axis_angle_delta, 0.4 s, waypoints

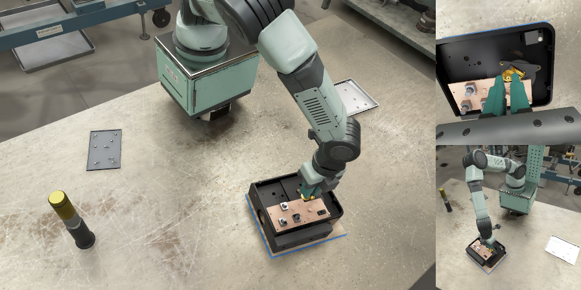R 491 -9 100, -1 1 -100, 26 97 1, 13. Camera 662 -489 829, -46 40 -80, 57 82 8

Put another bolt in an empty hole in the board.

position: 0.0 0.0 -1.5; rotation: 0.62 0.22 -0.76 0.4
